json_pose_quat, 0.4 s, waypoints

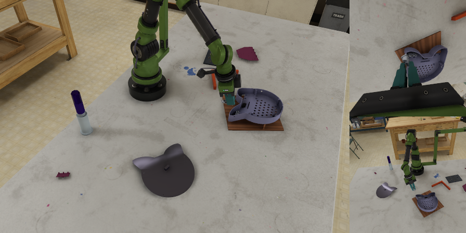R 390 -48 131, 21 23 -95, -28 95 17, 10. Camera 542 -841 811, -31 64 -70, 90 44 1
{"arm": {"position": [0.390, -0.048, 0.131], "rotation": [0.123, -0.131, 0.978, 0.101], "gripper": 0.010}}

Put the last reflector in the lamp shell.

{"arm": {"position": [0.395, 0.006, 0.134], "rotation": [0.163, -0.334, 0.919, 0.127], "gripper": 0.008}}
